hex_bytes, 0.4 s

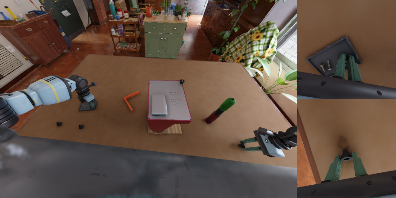R 526 584 126, -34 94 6, 20 1 98, 28. L -405 589 393, -6 99 -8, 80 0 -60, 8. Base. Camera 605, 0 79 61, 100 0 0

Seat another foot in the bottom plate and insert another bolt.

83680879A7F07E97DAC527FB80A7887CB80883EF03800800800
